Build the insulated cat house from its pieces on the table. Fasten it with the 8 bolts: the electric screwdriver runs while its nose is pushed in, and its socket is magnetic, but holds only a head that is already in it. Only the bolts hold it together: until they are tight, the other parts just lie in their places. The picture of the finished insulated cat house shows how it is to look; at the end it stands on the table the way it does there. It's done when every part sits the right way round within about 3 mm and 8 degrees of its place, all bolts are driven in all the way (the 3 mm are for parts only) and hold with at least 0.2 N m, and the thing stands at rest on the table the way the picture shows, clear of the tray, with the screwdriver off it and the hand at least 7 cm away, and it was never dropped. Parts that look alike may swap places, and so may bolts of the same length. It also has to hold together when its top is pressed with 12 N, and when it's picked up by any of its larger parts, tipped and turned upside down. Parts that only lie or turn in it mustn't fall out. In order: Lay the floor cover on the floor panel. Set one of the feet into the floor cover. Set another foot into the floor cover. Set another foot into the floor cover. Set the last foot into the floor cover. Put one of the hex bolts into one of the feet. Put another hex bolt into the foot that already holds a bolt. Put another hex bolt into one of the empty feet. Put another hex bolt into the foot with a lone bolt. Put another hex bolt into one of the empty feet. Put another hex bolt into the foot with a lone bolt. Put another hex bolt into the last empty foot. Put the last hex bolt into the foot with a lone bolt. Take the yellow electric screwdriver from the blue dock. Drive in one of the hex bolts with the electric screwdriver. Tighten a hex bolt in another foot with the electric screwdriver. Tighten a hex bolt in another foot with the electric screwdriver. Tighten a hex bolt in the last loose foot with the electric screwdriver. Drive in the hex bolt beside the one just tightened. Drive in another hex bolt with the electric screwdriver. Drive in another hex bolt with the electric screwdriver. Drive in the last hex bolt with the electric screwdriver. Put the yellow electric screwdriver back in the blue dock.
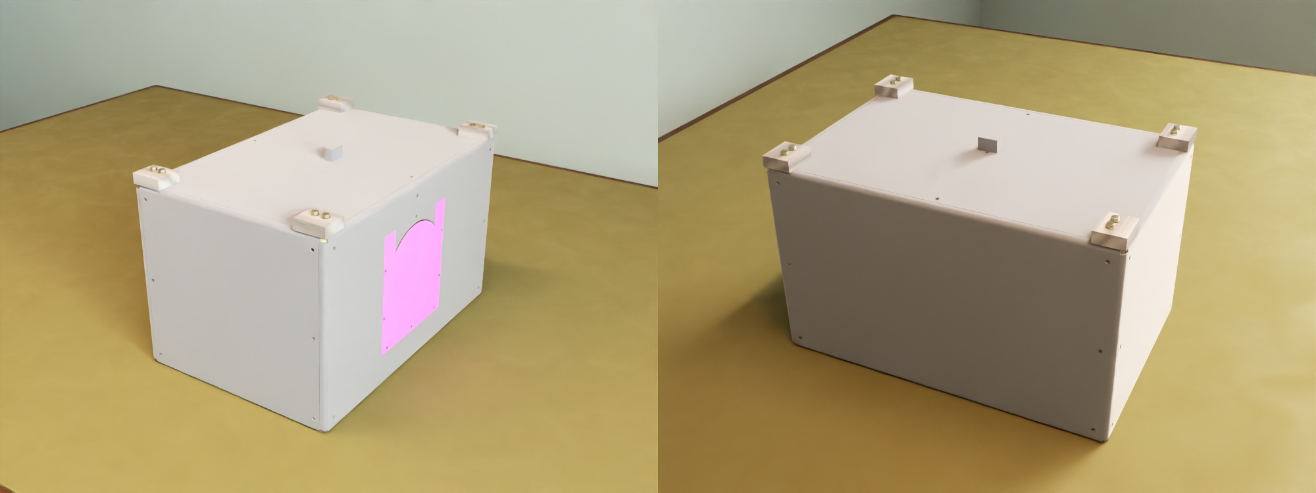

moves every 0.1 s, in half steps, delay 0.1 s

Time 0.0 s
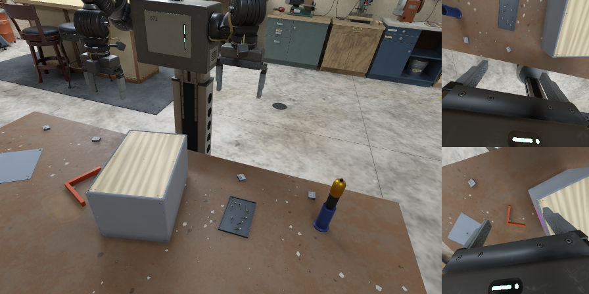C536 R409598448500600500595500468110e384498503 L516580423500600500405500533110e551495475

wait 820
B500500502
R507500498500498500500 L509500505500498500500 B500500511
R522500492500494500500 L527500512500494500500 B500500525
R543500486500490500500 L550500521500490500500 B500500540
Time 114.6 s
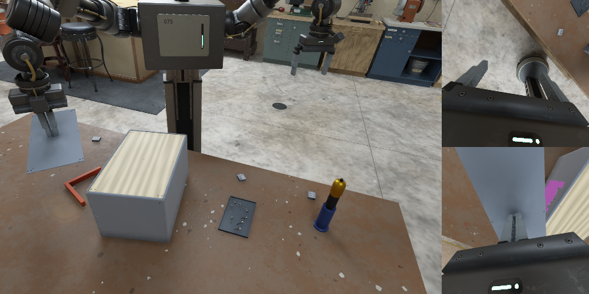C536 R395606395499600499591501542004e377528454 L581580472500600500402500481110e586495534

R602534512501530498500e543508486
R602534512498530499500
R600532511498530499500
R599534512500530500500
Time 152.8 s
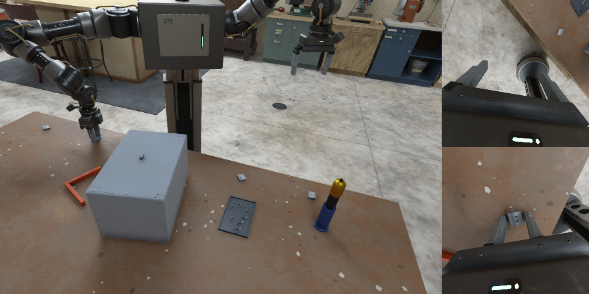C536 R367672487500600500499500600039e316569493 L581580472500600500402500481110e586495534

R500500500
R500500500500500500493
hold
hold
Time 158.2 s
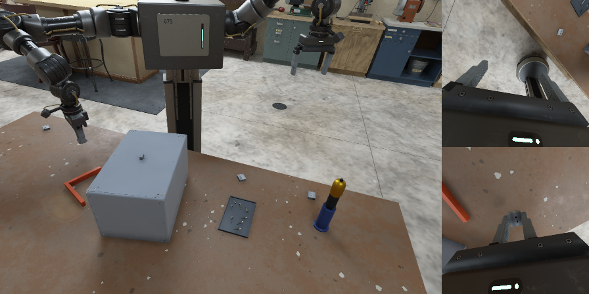C536 R367655458501600501422500563025e319560486 L581580472500600500402500481110e586495534

R543450426499414502500 Le501498498
R557446435499414502500
R565446437500414500500
R568446440500414500500e563456443
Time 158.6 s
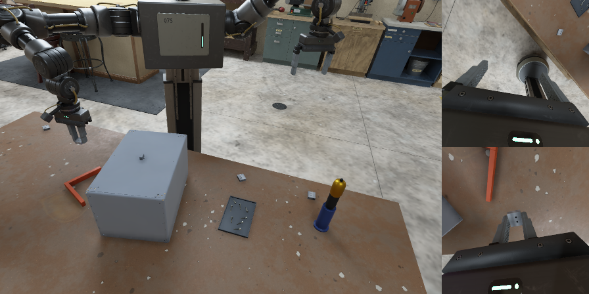C536 R377644444500600500400500506025e330552474 L581580472500600500402500481110e586494534

R569444443500414500500
R571448455500414500500e567452454
R578452469500414500500
R584454484500414500500e566456464
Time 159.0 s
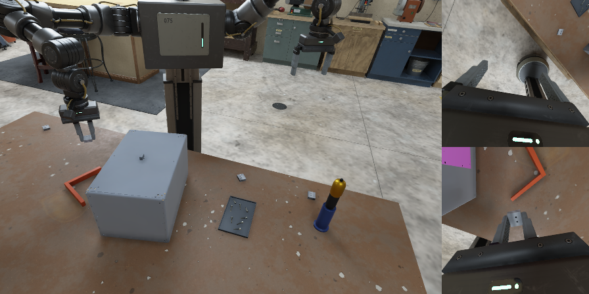C536 R393633434500600500415500447025e344543464 L581580472500600500402500481110e586494534

R588458498500416500500e572446469
R593460510501416498500
R592462517501420498500e570454478
R578468518500430500500
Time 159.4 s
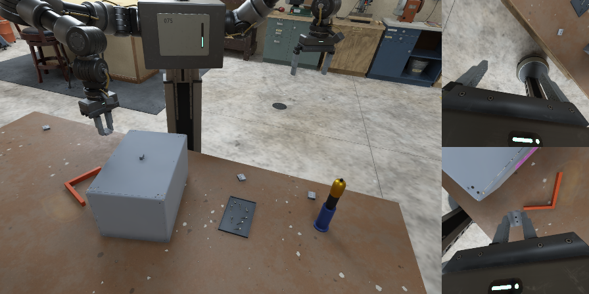C536 R411625435500600500460500408025e359533458 L582580472500600500402500481110e586494534

R564476514500444500500
R544484510501460498500
R527490505501476498500
hold
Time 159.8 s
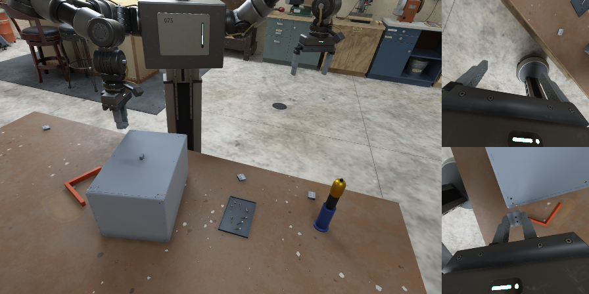C536 R421621438500600500490500400025e368529456 L582581472500600500402500481110e586494534

hold
R499500502500500500500
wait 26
R503500500
R506500499
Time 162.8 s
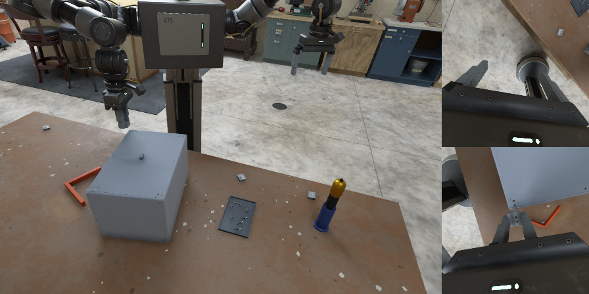C536 R422621438500600500492500400025e368529456 L582580472500600500402500481110e586494534

R506502499
R508504499
R508504499
R510504498
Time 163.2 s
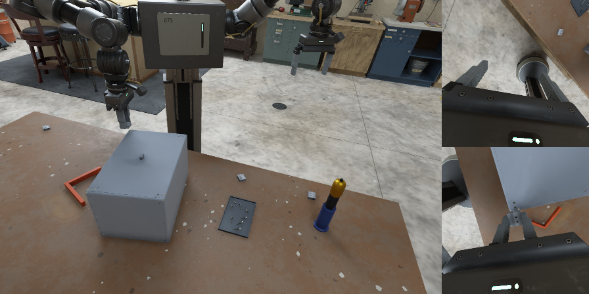C536 R423622438500600500492500400025e370529455 L582580472500600500402500481110e586494534

R510504498
R510504501
R510504501
R510504501
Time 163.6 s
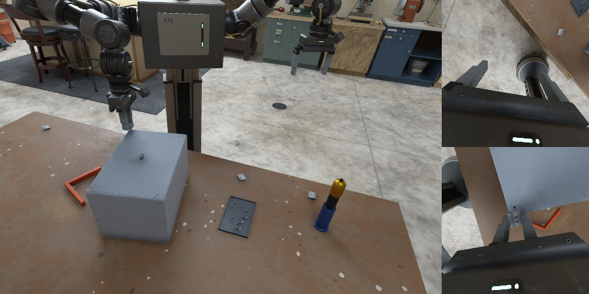C536 R425622437500600500492500400025e372530454 L582580472500600500402500481110e586494534

R508504499
R508506499
R506506499
R506506499
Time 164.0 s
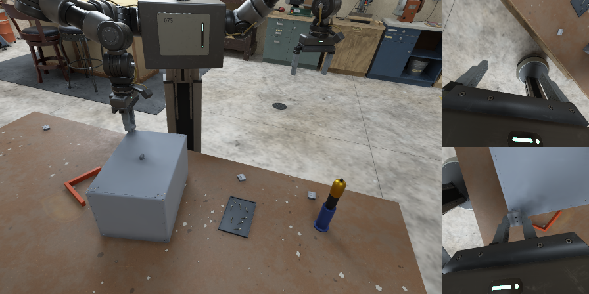C536 R427624437500600500492500400025e373531453 L582580472500600500402500481110e586494534

R503506500
hold
R500504500
R500504500
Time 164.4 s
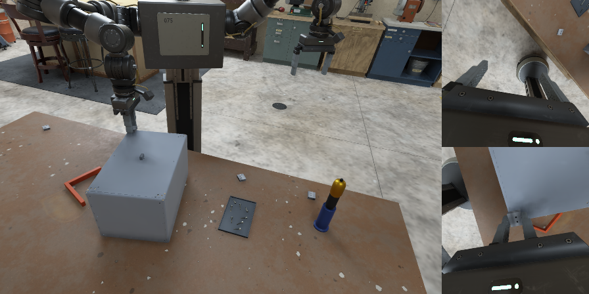C536 R428625437500600500492500400025e374531453 L582580472500600500402500481110e586494534

R500506500
R500506500
R502506501
R500506500
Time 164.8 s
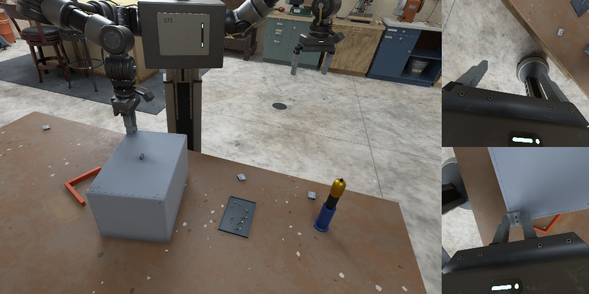C536 R428626437500600500492500400025e374532453 L582580472500600500402500481110e586494534

R500500500
hold
hold
hold
hold
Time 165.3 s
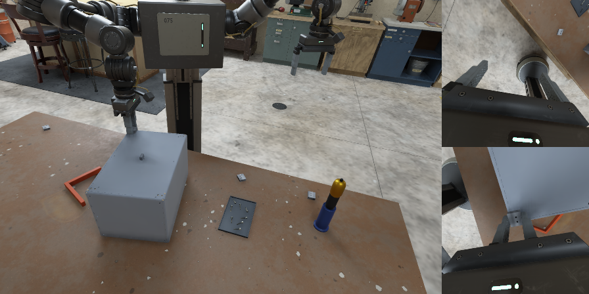C536 R428626437500600500492500400025e374532453 L582580472500600500402500481110e586494534

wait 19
R499502502
hold
hold
R498504499
hold
R501504498
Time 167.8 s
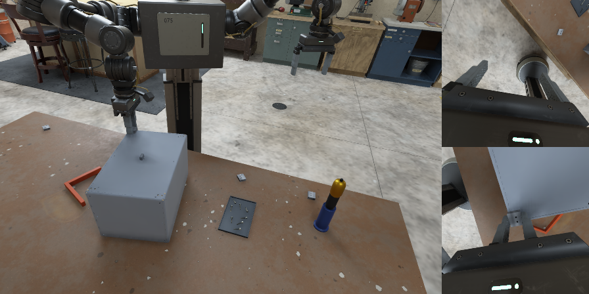C536 R428626437500600500492500400025e374532453 L582580472500600500402500481110e586494534

hold
hold
R502504501
hold
hold
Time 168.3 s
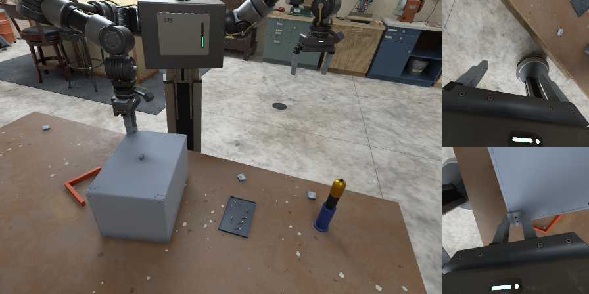C536 R428626437500600500492500400025e374532453 L581580472500600500402500481110e586494534

R500504500
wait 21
R500504500498500499514
R500504500498500499512
R500504500500500500500
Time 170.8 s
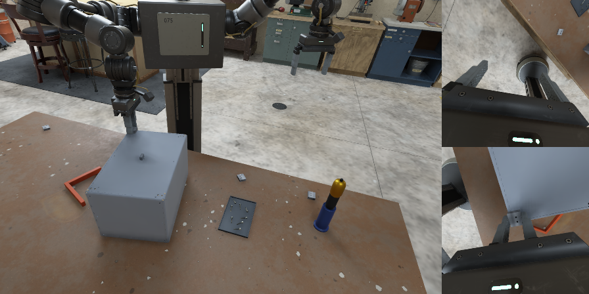C536 R428626437500600499492499400025e374532453 L582580472500600500402500481110e586494534

hold
hold
hold
hold
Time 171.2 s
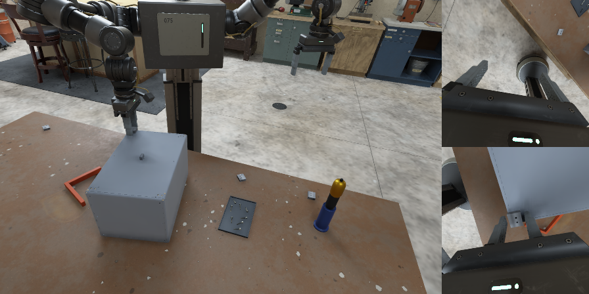C536 R428626437500600500492500400038e374533453 L582580472500600500402500481110e586494534

hold
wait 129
R500492500 L500494500
R500478500e500478500 L500480500e500480500
R500462500e501460498 L500462500e501460498
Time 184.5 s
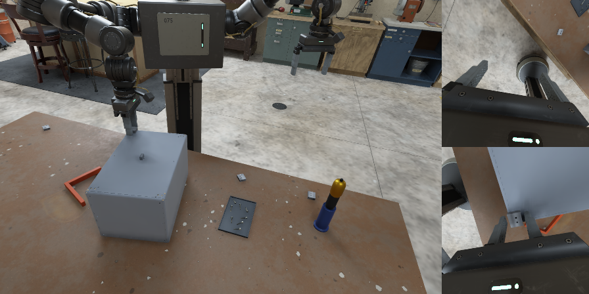C536 R428625437500600500492500400037e374531453 L582580472500600500402500481110e586493534

R500450500e501448498 L499448502e501446498
R499446502e501444498 L499444502e501442498
R499442502e501442498 L499442502e503442500
R500448500e500448497 L500448500e504446498
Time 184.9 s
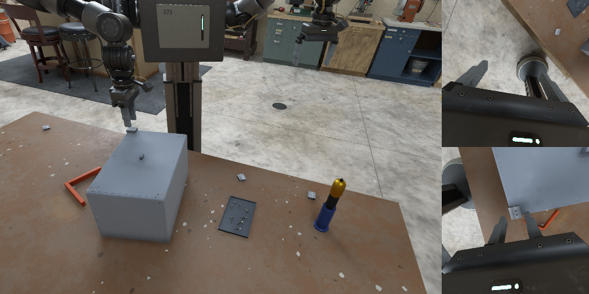C536 R428615437500600500492500400037e374519453 L581569472500600500402500481110e586482535

R500462500 L500462500e505456497
R500478500 L500480500
L500494500
hold
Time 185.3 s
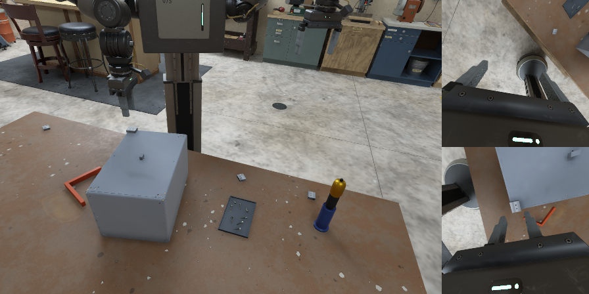C536 R428608437500600500492500400037e374514453 L581562472500600500402500481110e586476534

hold
hold
hold
hold
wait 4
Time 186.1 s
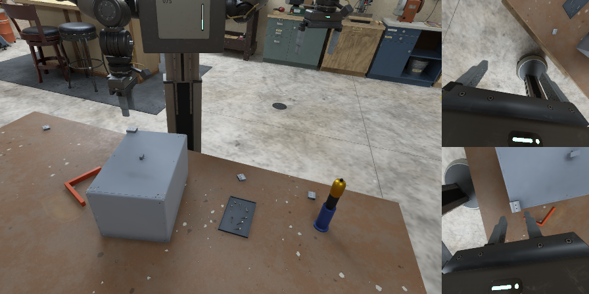C536 R428608437500600500492500400037e374514453 L582562472500600500402500481110e586476534

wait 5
L500506500
L500516500e515510494
L500534500e527528489
L500556500e540550486
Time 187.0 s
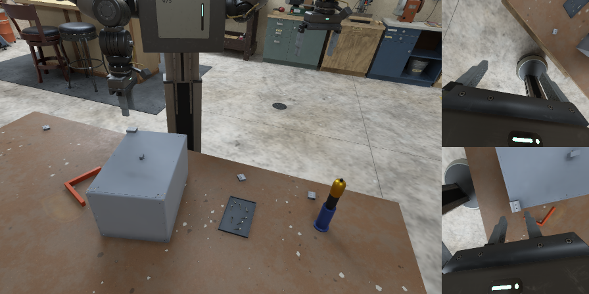C536 R428608437500600500492500400037e374514453 L581565472500600500402500481110e589479533

R500502500 L502580501e542562481
L503592500
L502594501
L499584502
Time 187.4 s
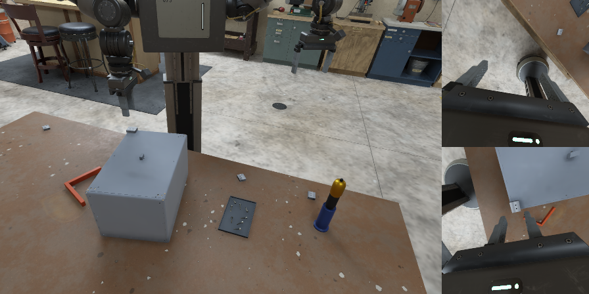C536 R428608437500600500492500400037e374514453 L582584472500600500402500481110e596490528

L499564502
L499544502
L500524500
hold
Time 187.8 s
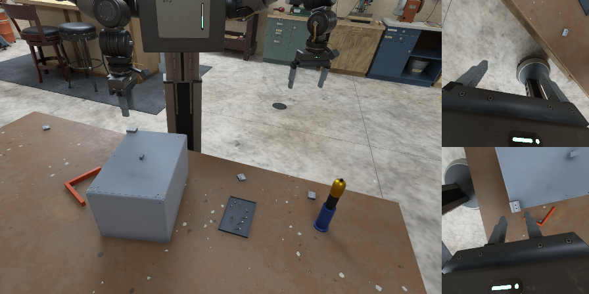C536 R428608437500600500492500400037e374514453 L582594472500600500402500481110e598496525

hold
hold
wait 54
L502500501
L506498502
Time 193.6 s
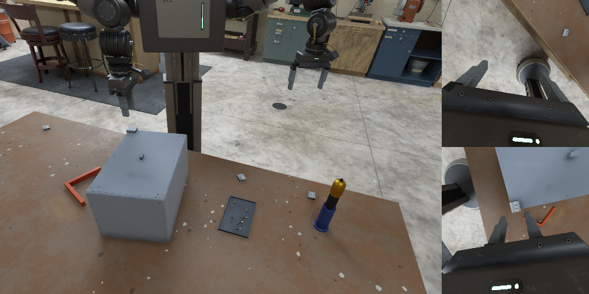C536 R428608437500600500492500400037e374514453 L582594472500600500402500481110e598496526

L513494506498500499500
L522492511
L530490517496500499500
L537488521496502499500
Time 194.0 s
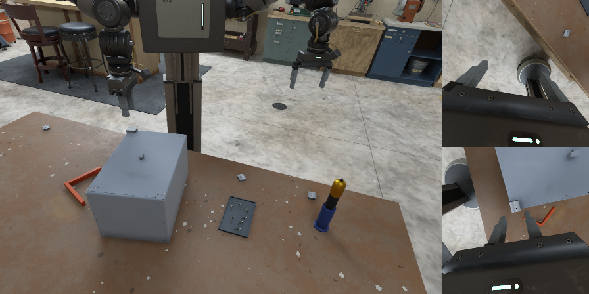C536 R428608437500600500492500400037e374514453 L585593474500600499402500481110e600496530

L544488526494502498500e515494544
L548488530494502498500
L550490537493502499500e519496558
L552492541494504501500
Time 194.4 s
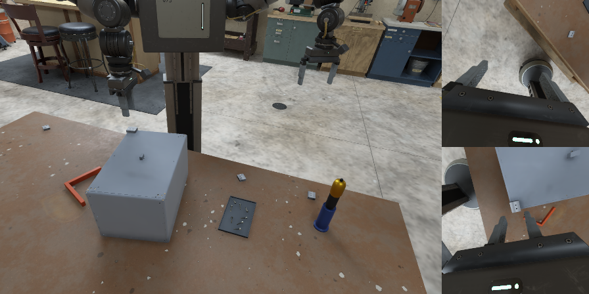C536 R428608437500600500492500400037e374514453 L594590479501600495402500482110e604495541

L551496545494504501500e520506566
L548502548493504502500
L543508551492506504500e523520576
L536514551491510505500
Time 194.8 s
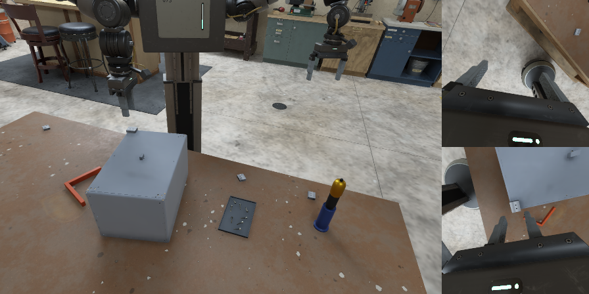C536 R428608437500600500492500400037e374514453 L604590489500599489401498485110e609498556

L527522551492512506500e522536573
L516532547491514508500e521546569
L505540541490516509500
L492548532488520511500
